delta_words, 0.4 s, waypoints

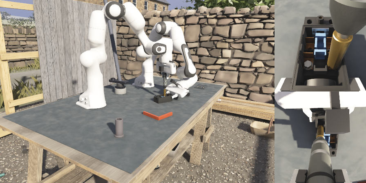R 217 303 1538, 1 100 0, 49 -1 -87, 31. L 258 452 1540, -78 44 -45, -50 0 86, 61. Camera 490, 0 27 96, 100 -2 0

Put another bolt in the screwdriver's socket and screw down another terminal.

R left 1 down 6 tipaway 0 close 31 L right 0 tipaway 0 close 10
